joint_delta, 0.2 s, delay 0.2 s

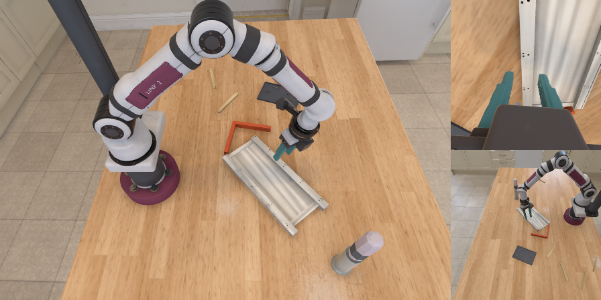R joints -3 45 93 -7 62 37, 396 55 819, -19 13 -97, -84 -54 9, 34. Camera 282 -392 1489, -7 57 -82, 100 3 -6

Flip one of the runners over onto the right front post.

R363537413385689761500
